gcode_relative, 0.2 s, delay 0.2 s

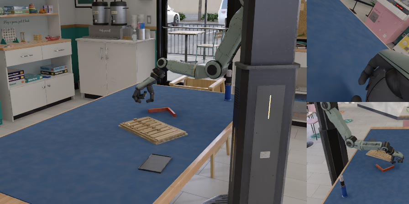R 414 502 54, -10 1 -100, 12 99 -1, 14, tips 22 33 129, 23 81 130, 8 52 90, -13 48 79. Base. Camera -1552 682 637, 95 -12 -28, -12 -99 -1

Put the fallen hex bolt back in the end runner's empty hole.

G91 G1 X-33.4 Y13.2 Z-11.5 A0.0 B0.9 C12.9 S2.9
M100 (thumb) 0.1 0.4 -0.3
M100 (index) 0.2 -1.7 -0.4
